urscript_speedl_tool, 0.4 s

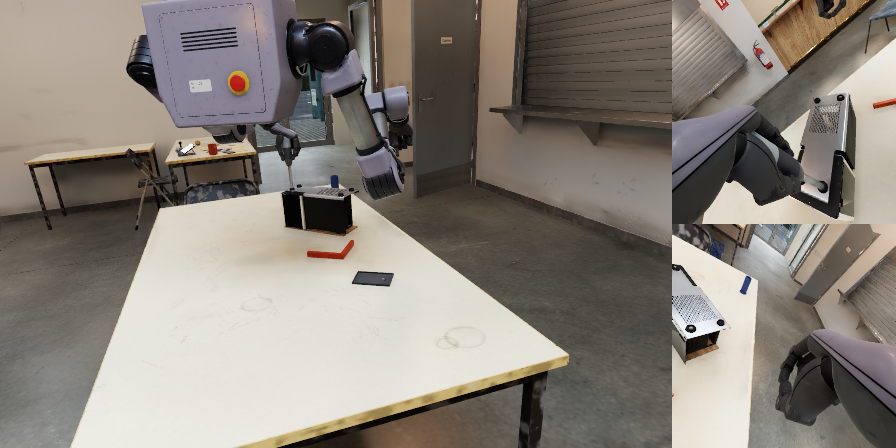R 183 279 1440, 0 100 1, 21 -1 98, 0, tips 15 41 108, 21 50 109, 5 44 69, -12 41 61, -27 38 56. L -205 295 1707, 4 100 -1, -98 3 -18, 25, tips 14 -18 124, 21 -57 126, 5 -58 125, -12 -43 56, -28 -40 50. Base. Camera 591, -2 33 94, 100 7 0

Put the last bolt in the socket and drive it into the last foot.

speedl(in_tool([0.004, -0.046, 0.032, 0.00, 0.00, -0.32]), a=5) # right
rq_move(253) # right
set_thumb([-0.002, -0.018, 0.002]) # right
set_index([0.002, 0.023, 0.005]) # right
set_middle([0.000, 0.000, 0.013]) # right
set_ring([0.000, -0.002, 0.012]) # right
set_little([0.000, -0.002, 0.010]) # right
speedl(in_tool([0.001, -0.003, -0.049, 0.00, 0.00, 0.00]), a=5) # left
rq_move(227) # left
set_thumb([0.002, 0.000, 0.002]) # left
set_index([0.000, 0.000, 0.000]) # left
set_middle([0.000, 0.000, 0.000]) # left
set_ring([0.000, 0.000, 0.000]) # left
set_little([0.000, 0.000, 0.000]) # left
set_base([0.000, 0.000, 0.000])
